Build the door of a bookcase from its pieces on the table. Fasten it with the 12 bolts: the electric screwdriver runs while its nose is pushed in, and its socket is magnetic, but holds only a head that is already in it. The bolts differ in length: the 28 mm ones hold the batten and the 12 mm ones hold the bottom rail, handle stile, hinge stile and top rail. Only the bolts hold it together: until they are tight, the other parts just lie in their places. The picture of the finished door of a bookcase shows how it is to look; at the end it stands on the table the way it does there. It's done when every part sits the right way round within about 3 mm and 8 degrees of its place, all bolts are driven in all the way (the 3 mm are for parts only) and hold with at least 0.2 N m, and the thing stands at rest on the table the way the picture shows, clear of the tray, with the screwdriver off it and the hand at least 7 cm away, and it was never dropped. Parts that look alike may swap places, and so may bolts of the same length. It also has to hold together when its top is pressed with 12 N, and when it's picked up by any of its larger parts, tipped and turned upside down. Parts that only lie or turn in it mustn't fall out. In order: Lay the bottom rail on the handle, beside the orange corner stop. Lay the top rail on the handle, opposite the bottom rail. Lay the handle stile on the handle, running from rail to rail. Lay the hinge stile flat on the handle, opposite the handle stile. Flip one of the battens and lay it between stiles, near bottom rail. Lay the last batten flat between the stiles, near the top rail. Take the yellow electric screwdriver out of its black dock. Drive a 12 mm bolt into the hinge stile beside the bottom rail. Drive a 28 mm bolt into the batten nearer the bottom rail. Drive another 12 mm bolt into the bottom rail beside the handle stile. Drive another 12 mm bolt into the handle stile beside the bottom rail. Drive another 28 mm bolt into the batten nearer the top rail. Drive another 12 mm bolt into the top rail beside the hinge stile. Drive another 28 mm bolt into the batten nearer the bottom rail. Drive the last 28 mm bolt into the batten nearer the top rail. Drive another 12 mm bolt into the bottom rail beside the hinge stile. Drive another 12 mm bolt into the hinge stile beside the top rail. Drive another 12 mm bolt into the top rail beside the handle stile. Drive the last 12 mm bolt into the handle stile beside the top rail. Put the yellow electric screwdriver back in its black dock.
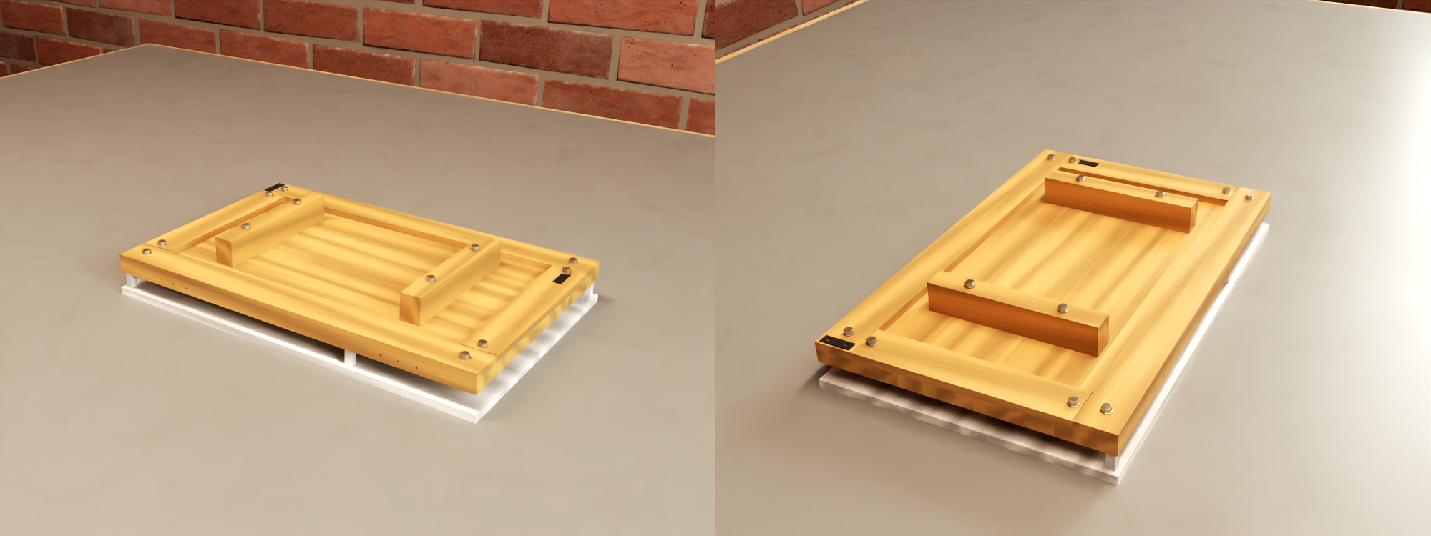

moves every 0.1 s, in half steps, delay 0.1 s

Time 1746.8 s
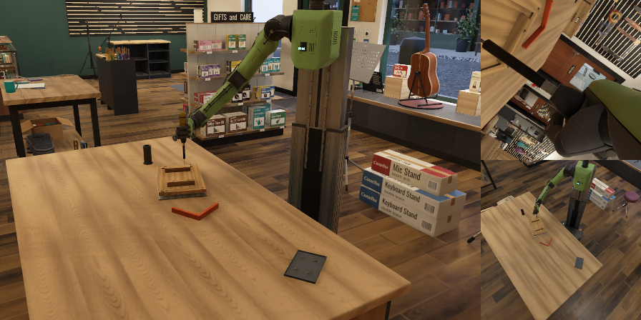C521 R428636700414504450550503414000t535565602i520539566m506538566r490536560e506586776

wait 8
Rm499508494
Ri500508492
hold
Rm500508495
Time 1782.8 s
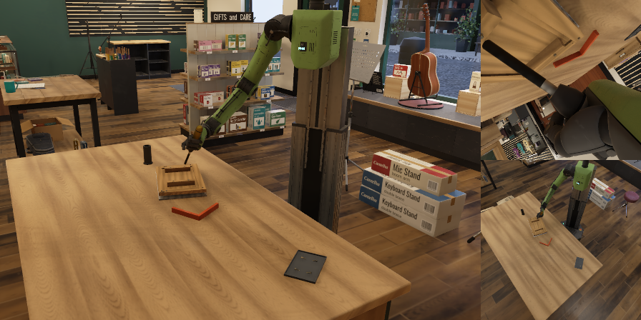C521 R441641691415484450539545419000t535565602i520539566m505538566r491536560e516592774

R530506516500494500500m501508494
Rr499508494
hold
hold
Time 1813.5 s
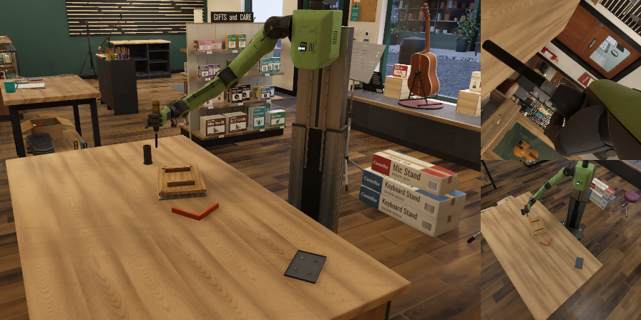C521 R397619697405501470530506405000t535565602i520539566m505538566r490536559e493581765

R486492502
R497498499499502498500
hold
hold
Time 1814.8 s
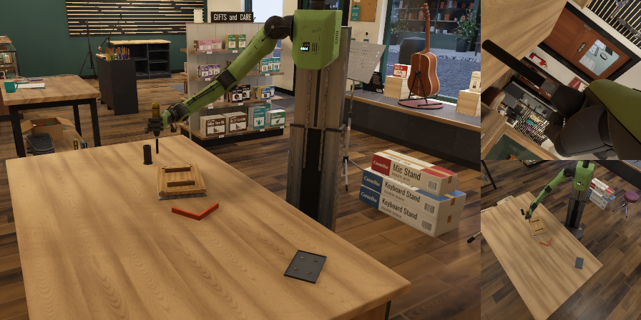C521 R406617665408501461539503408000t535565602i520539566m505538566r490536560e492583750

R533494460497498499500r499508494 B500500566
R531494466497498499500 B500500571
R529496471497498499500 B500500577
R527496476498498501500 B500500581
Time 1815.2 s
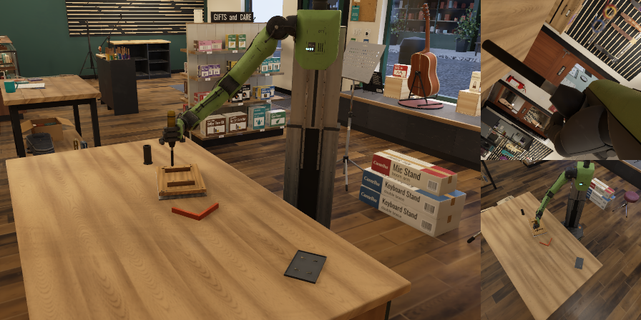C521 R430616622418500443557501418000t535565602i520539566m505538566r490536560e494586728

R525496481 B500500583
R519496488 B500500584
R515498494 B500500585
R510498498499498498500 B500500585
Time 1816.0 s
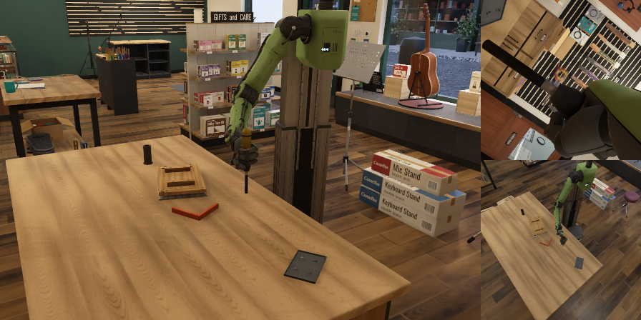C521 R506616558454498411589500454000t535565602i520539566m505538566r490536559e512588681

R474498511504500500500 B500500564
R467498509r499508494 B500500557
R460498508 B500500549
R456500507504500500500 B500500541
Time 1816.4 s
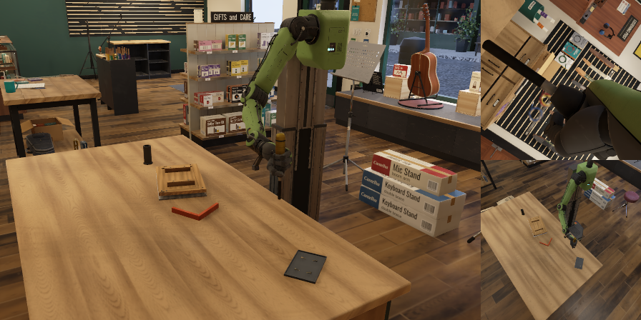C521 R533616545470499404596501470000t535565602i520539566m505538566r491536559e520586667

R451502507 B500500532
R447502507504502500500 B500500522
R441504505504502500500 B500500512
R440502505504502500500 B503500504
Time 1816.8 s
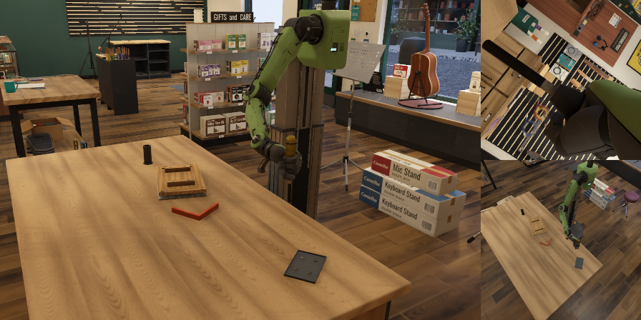C521 R538617541478501403597502478000t535565602i520539566m505538566r490536559e523583660

R446502505503502501500 B513500500
R461502501503502501500 B527500499
R482504494i501508492 B541500500
R496506491r499508495 B553500500
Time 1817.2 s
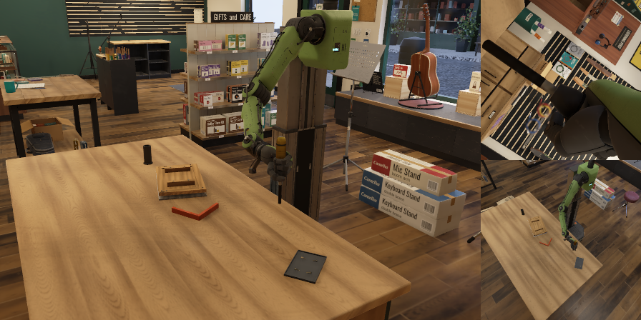C521 R532617536477502403597503477000t535565602i520539566m505538566r490536559e522580654

B560500500
B562500500
B558500500
R500496504 B551500500
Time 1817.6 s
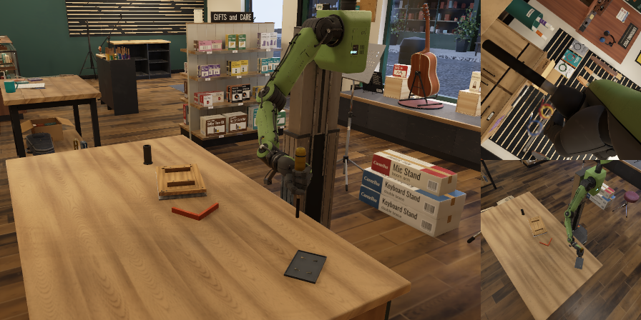C521 R544619514476503403597503476000t535565602i520539566m505538566r490536560e534580633

B541500500
R500494506502500499500 B528500500
hold
R497494508
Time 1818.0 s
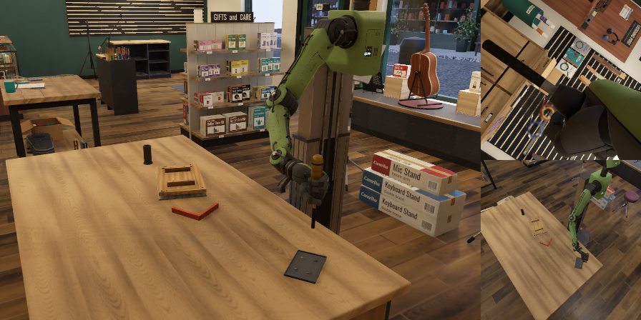C521 R552619500476503403597503476000t535565602i520539566m505538566r490536560e543580618

R494494511500500500500
hold
R504500498
hold
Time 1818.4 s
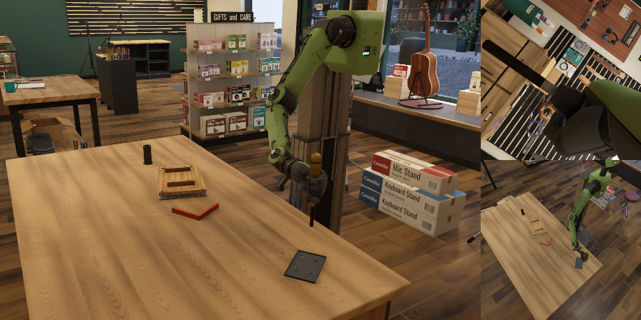C521 R551618502476503403597503476000t535565602i520539566m505538566r490536560e543580618

hold
hold
hold
hold
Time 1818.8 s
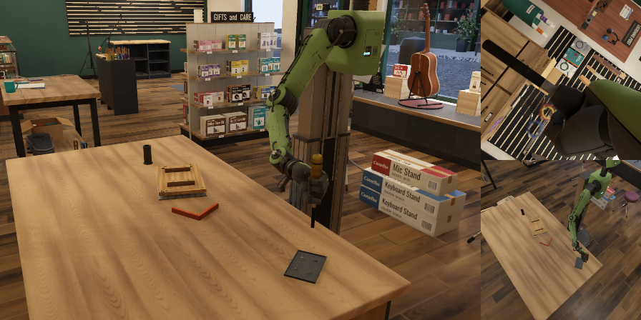C521 R551618501476503403597503476000t535565602i520539566m505538566r490536560e543580618

hold
hold
R501500502
R501510502m500508495e500512500
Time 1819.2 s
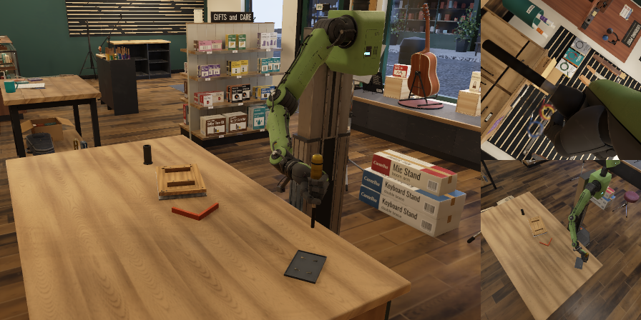C521 R551618501476503403597503476000t535565602i520539566m505538566r490536560e543580618

R501526502r500508494e500530500
R500542500e498546501
R500552500e498554501
R500554500e498558501
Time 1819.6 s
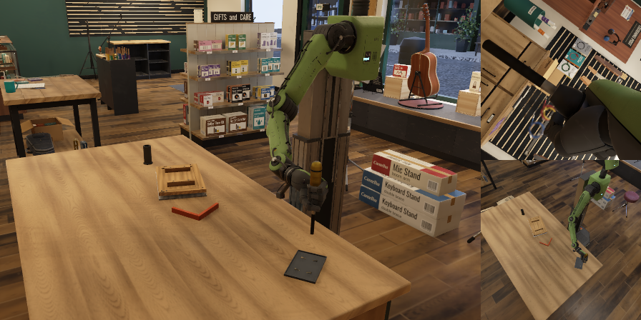C521 R551625501476503403597503476000t535565602i520539566m506538566r491536560e543586618

R500550500e496556500
R500538500r499508494e494548500
R502524499i501508491e492532501
hold
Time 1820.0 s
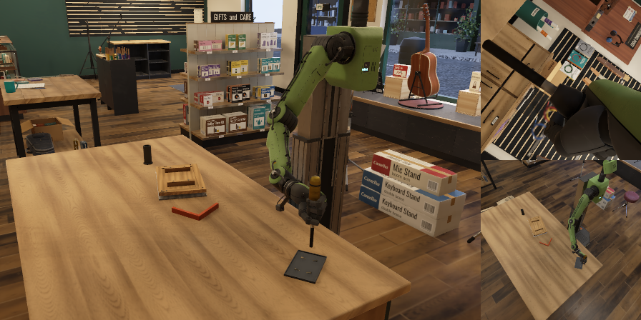C521 R551635501476503403597503476000t535565602i520539566m506538566r491536560e544596618

R501498502
hold
hold
hold
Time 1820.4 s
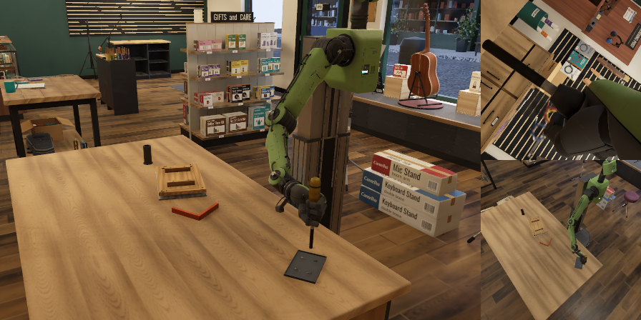C521 R551636501476503403597503476000t535565602i520539566m506538566r491536560e543598618

hold
R501504502
R501514502e500518500
R501532502e498536501
R500546500e498550501
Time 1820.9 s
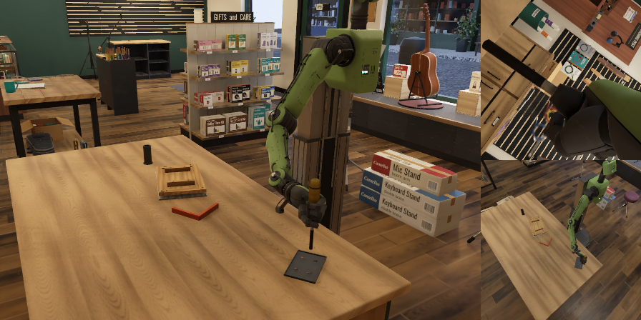C521 R551637501476503403597503476000t535565602i520539566m506538566r491536560e543599618

R500554500r499508494e498556501
R500554500e498558501
R500548500i500508491e496554500
R502534499e492544501
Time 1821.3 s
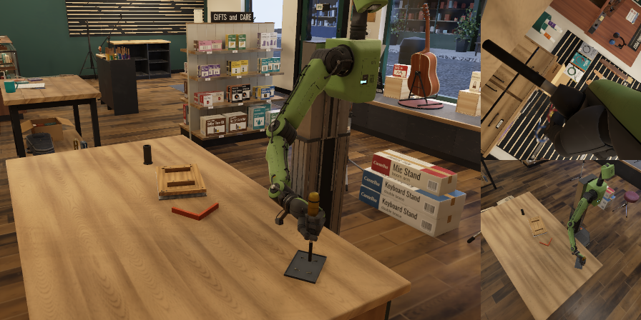C521 R551648501476503403597503476000t535565602i520539566m506538566r490536560e544609618

R500518500
hold
R501496502
hold
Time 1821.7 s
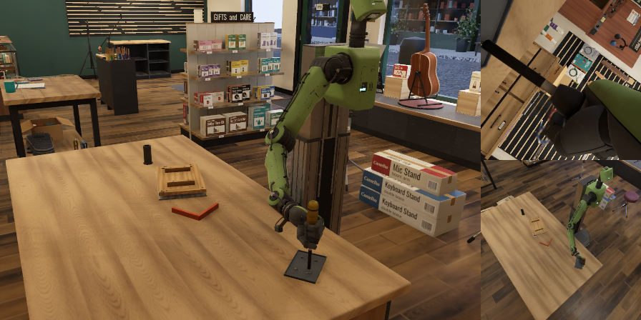C521 R551653501476503403597503476000t535565602i520539566m506538566r490536560e543615618

hold
hold
hold
Ri501508491
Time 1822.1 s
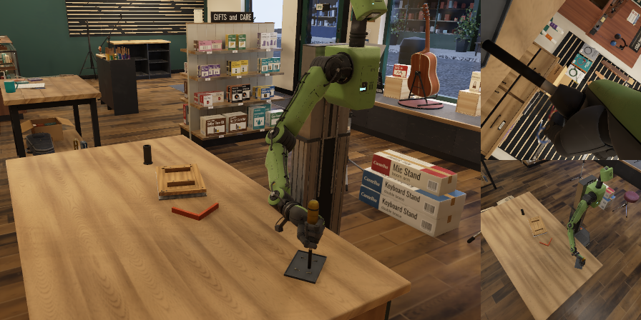C521 R551653501476503403597503476000t535565602i520539566m506538566r490536560e543615618

hold
hold
hold
Rm499508494
hold
hold
hold
hold
hold
Rm500508495
Ri501508492
hold
hold
hold
Rm500508495
hold
hold
hold
hold
Rm501508494
hold
hold
hold
hold
hold
Rm499508495
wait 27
Rm500508494
hold
hold
hold
hold
hold
hold
hold
Rm500508495
Ri500508491
hold
hold
hold
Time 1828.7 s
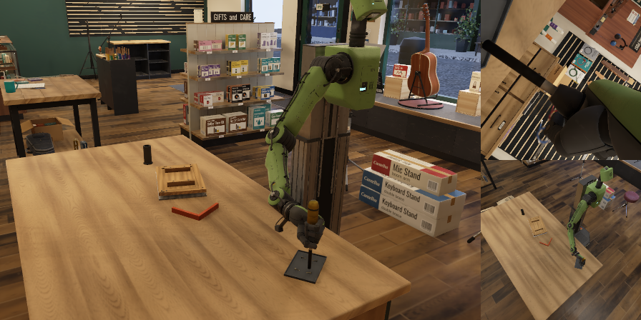C521 R551653501476503403597503476000t535565602i520539566m506538566r490536560e543615618

hold
hold
hold
hold
Ri501508491
hold
hold
hold
hold
hold
hold
hold
Ri501508492
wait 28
Ri501508491
hold
hold
hold
hold
Rr499508495
hold
hold
hold
hold
hold
Rr499508494
hold
hold
hold
hold
hold
hold
hold
hold
hold
hold
hold
hold
Ri500508492
Rr500508494
hold
hold
hold
hold
hold
hold
Ri501508491
hold
hold
hold
Rr499508494
hold
hold
hold
hold
hold
hold
hold
hold
hold
hold
hold
Rm499508494
hold
hold
hold
Rm500508494
hold
hold
hold
hold
Rm500508495
hold
hold
hold
Ri501508492
hold
hold
hold
Rm501508495r499507494
hold
hold
hold
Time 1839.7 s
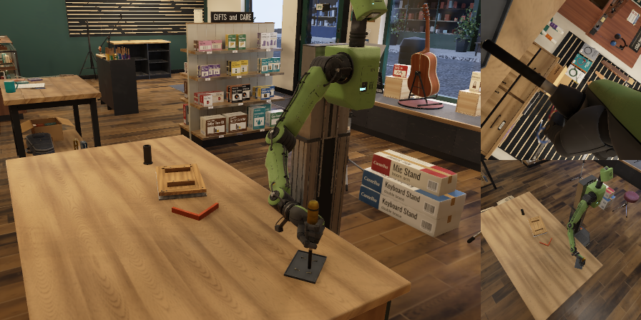C521 R551653501476503403597503476000t535565602i520539566m506538566r490536559e543615618

hold
Rm499508494
hold
Ri501508491
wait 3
Rm500508495r499508494
hold
hold
R498502501502500499500
R492508501502502499500
R490514502
R493514503502502499500e507506497
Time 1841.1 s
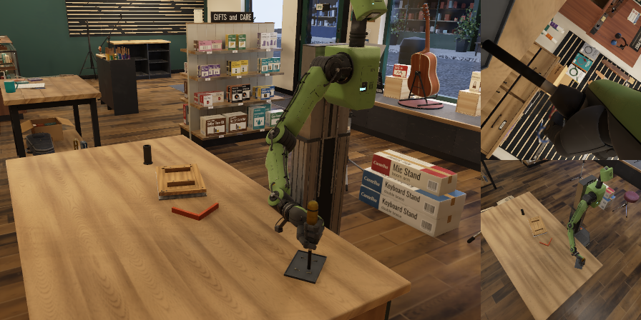C521 R551654501475503403597503475000t535565602i520539566m505538566r490536559e544615617

R496510502
R499500498500504500500
R498502496i501508492
R498500494
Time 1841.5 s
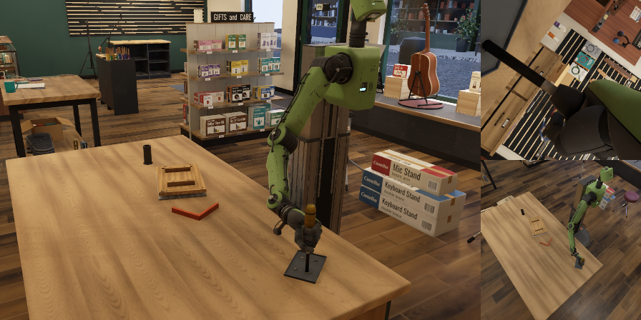C521 R549656501474503404596503474000t535565602i520539566m505538566r490536559e545616617

R498498496502502499500
R500494500502500499500
R504488500504498498500
R508482499505498496500
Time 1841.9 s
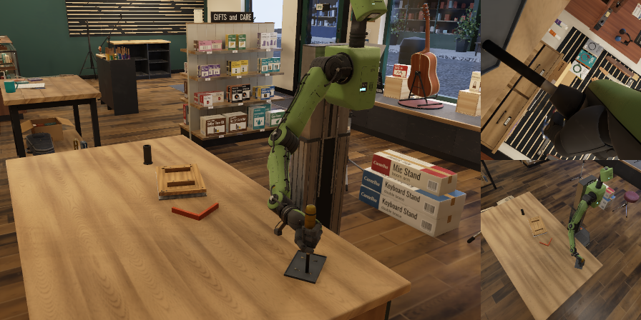C521 R549656500472503404596503473000t535565602i520539566m505538566r490536559e545616616

R513486495509502490500
R515502489515510483500
R519514488519514479500r500508495
R521516489521516476500
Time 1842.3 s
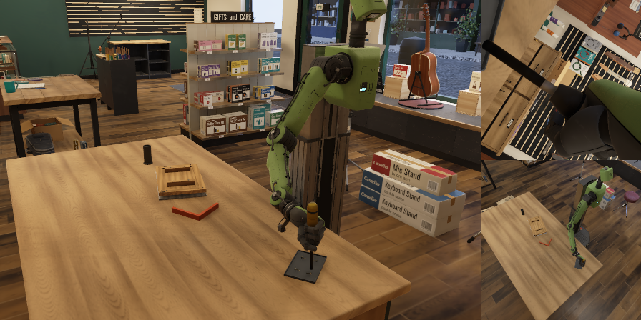C521 R551655499470511405595498470000t535565602i520539566m505538566r490536559e544616616

R522514491521516476500
R523512493519516477500
R522512495519516477500
R524512496521516476500
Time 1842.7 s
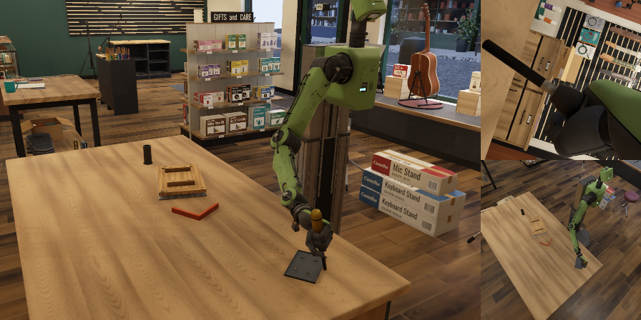C521 R555659497463529412590488458000t535565602i520539566m505538566r491536560e548617615

R526512500521518476500
R527512502519518477500i500508491
R525508503518516480500
R523506504515514483500
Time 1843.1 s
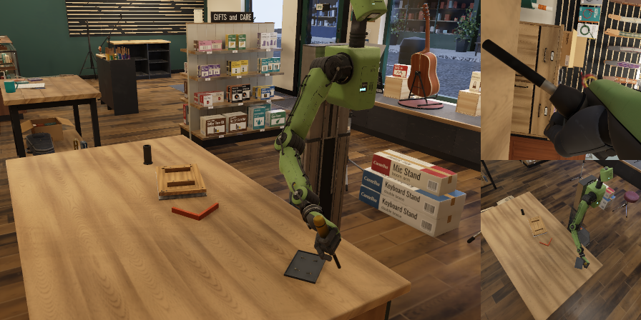C521 R560663496458547422581480445000t535565602i520539566m505538566r491536560e552619614

R517502504510510487500
Rr499508494
hold
hold
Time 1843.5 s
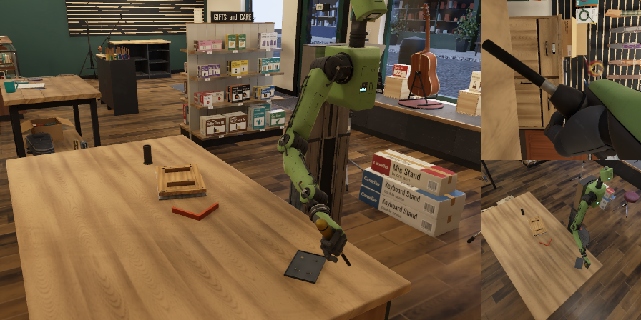C521 R563664496457556429575477438000t535565602i520539566m505538566r491536560e554620614

hold
hold
hold
hold
hold
hold
Ri501508491
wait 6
Rr499507493
hold
hold
hold
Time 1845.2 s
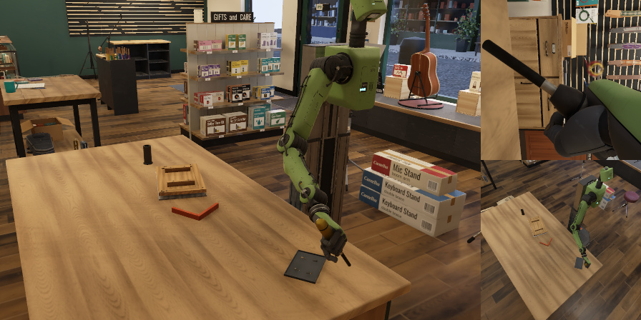C521 R563664496457556429575477438000t535565602i520539566m505538566r490536559e554620614

hold
Rr499508494
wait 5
Ri501508492
hold
R504500500504502500500
R509500496509506505500
R516498491514510507500
R520496492516512508500r500508495
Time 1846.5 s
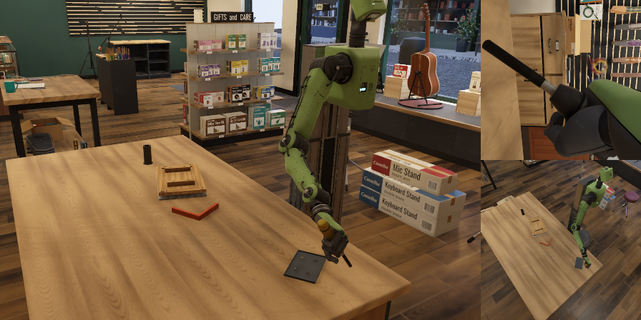C521 R564665496454557432574482435000t535565602i520539566m505538566r490536559e555620613

R521494493516510507500
R520494496516508507500
R517494499513506505500
R515496500510504504500
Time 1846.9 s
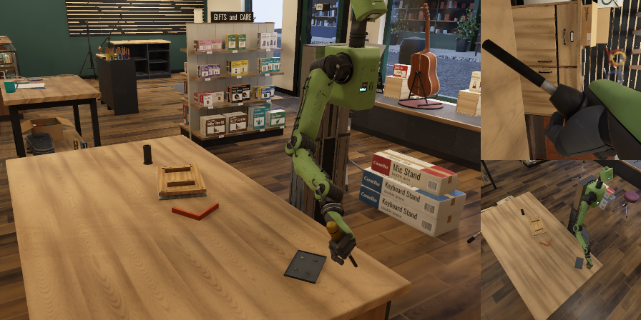C521 R567664494446561442569493428000t535565602i520539566m505538566r491536560e561620609

R512498502
Rr499508494
hold
Rm500508494
hold
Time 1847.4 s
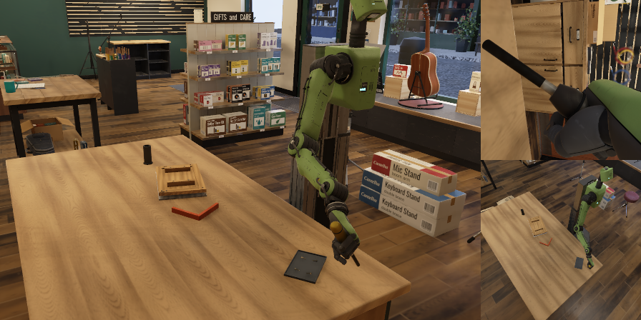C521 R569664494444562444569496427000t535565602i520539566m505538566r490536560e563619607

hold
hold
hold
Ri501508491
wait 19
Ri500508491
hold
Rr499507494
hold
hold
hold
hold
Ri501508491
hold
hold
hold
hold
hold
hold
Rm500508495
hold
hold
hold
hold
hold
hold
hold
hold
hold
hold
Ri501508492
hold
hold
hold
hold
hold
hold
Rr500508494
hold
hold
hold
hold
hold
Ri501508491
Rm499508494 B502500500
Rr499508494 B509500500
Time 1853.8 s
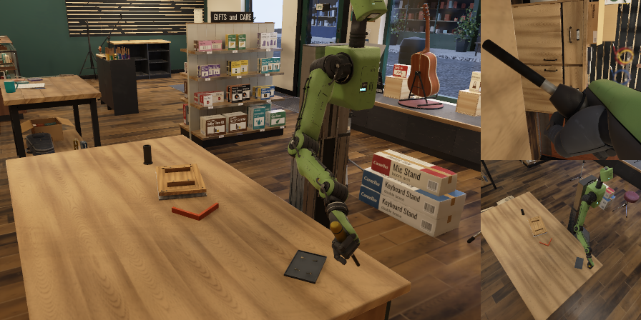C521 R569664494444562444569496427000t535565602i520539566m506538566r491536560e563619607

R503500501 B520500500
B531500500
B540500500
B549500500
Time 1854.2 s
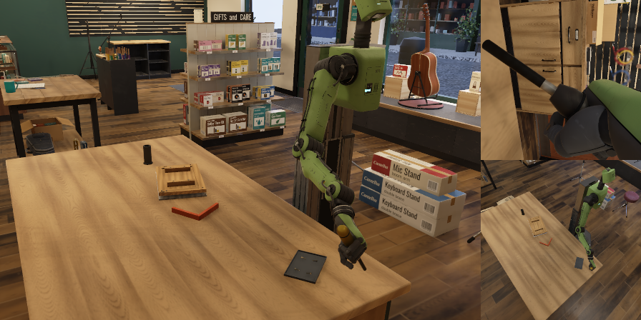C521 R573663486445562444569496427000t535565602i520539566m505538566r490536559e566619601

B556500500
Rm500508494 B563500500
B567500500
B570500500
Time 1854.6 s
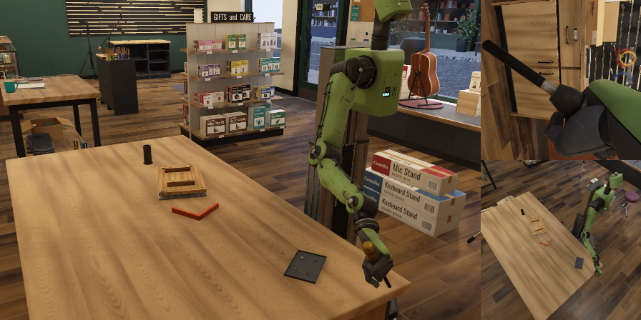C521 R585663465444562444569496427000t535565602i520539566m505538566r490536559e578619582

B571500500
Rm500508495 B571500500
B569500500
B564500500
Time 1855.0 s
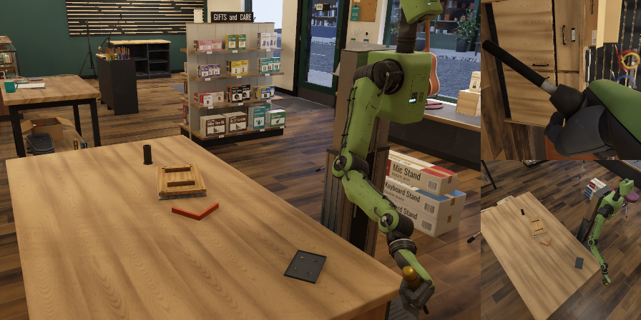C521 R599664440444562444569496427000t535565602i520539566m505538566r490536559e592619556

Rr499508494 B559500500
B552500500
B544500500
B535500500
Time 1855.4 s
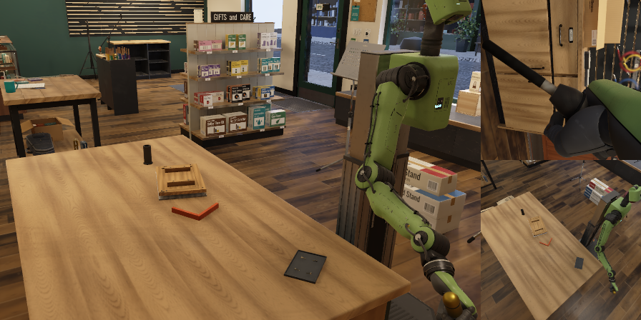C521 R611664419444562445569497427000t535565602i520539566m505538566r490536559e604619534

B525500500
B514500500
Rm501508494
hold
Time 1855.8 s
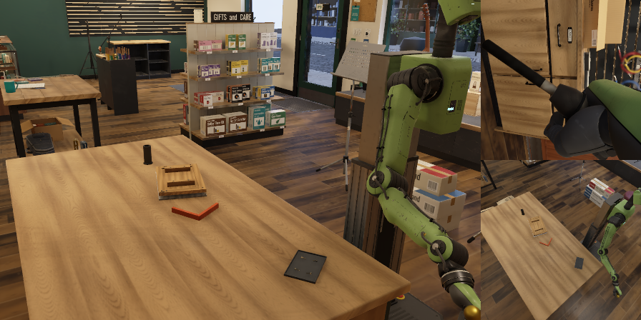C521 R616664411444562445569497427000t535565602i520539566m505538566r490536559e610619524

hold
hold
hold
Ri500508492m499508495
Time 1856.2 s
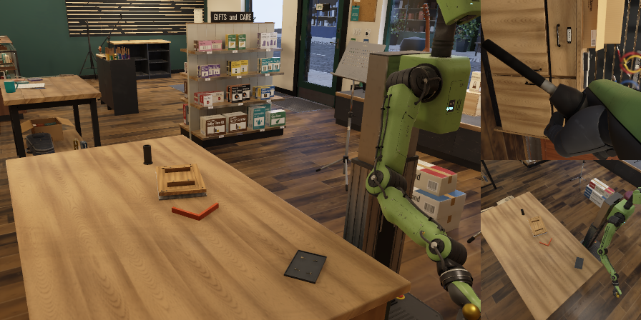C521 R615664411444562444569496427000t535565602i520539566m506538566r490536559e610619524

hold
hold
hold
hold
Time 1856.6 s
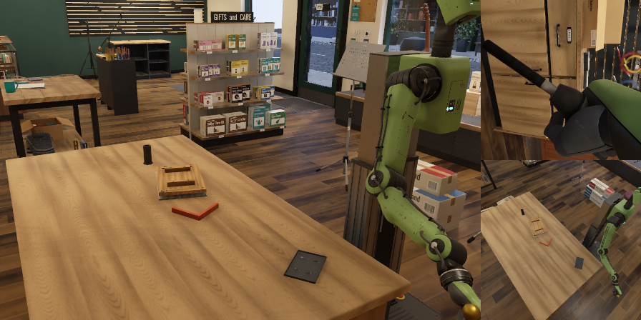C521 R615664411444562444569496427000t535565602i520539566m505538566r490536560e610619524

R501498502
Ri501508491
R501496502
R503486501e502488499
